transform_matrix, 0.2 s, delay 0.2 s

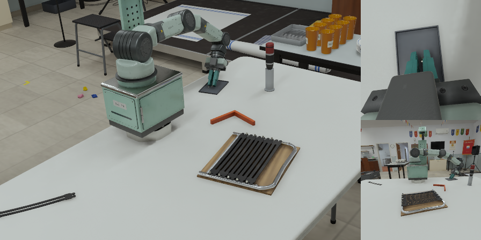R -44 474 21, 21 -61 -77, -95 -32 0, 13. Camera 1361 -1194 1006, -62 63 -47, 74 67 -8
matrix: 0.241 -0.948 0.206 -0.044 -0.727 -0.317 -0.609 0.474 0.643 -0.003 -0.766 0.021; gripper: 0.013

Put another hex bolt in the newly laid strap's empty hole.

matrix: 0.241 -0.948 0.206 -0.044 -0.728 -0.317 -0.608 0.474 0.642 -0.003 -0.767 0.020; gripper: 0.007
